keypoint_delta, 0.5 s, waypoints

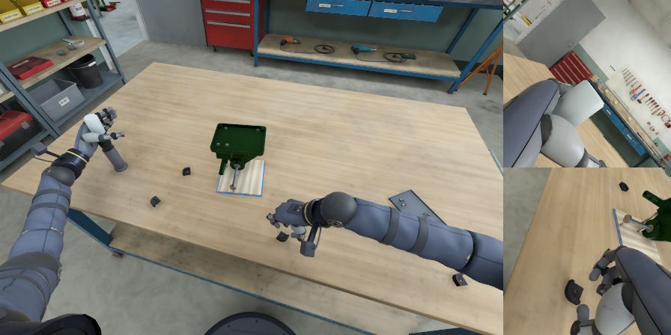R 98 611 269, 6 100 -4, -82 7 57, 22, tips 17 21 107, 16 73 108, 7 44 74, -10 41 66, -21 39 60. L -438 452 568, 84 -8 54, 54 16 -82, 96, tips 15 12 123, 21 -106 124, 4 -106 126, -12 -107 122, -28 -104 102. Base. Head 7 50. Camera 637, 0 77 64, 100 0 0

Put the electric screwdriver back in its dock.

R500500500504500498497500503t500500500i500500500m500499500l500500500 L490500493501501501500502501t500499500i500501500m500500500r500500500l500500500 B500500500
